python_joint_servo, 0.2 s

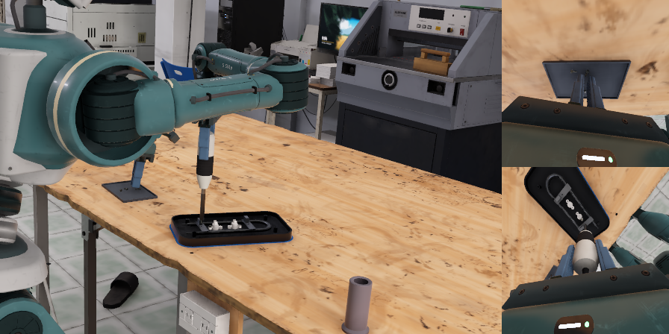R joints 96 16 -90 96 -84 91 -49, 420 1 196, 0 1 -100, -77 -64 0, 37. L joints 88 53 -112 89 92 -76 -168, 451 334 26, -16 7 -99, -39 -92 0, 8. Torso joints 351. Base. Camera -485 -1133 592, 65 71 -28, 75 -66 6
right.servo_j([1.672, 0.271, -1.572, 1.681, -1.469, 1.588, -0.851])
right.gripper.move(0.037)
left.servo_j([1.541, 0.927, -1.962, 1.553, 1.600, -1.320, -2.925])
left.gripper.move(0.008)
torso.move(0.351)
base.move(0.000, 0.000, 0.000)

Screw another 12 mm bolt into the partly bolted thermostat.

right.servo_j([1.675, 0.271, -1.571, 1.683, -1.469, 1.590, -0.849])
right.gripper.move(0.000)
left.servo_j([1.537, 0.924, -1.961, 1.548, 1.601, -1.319, -2.915])
left.gripper.move(0.009)
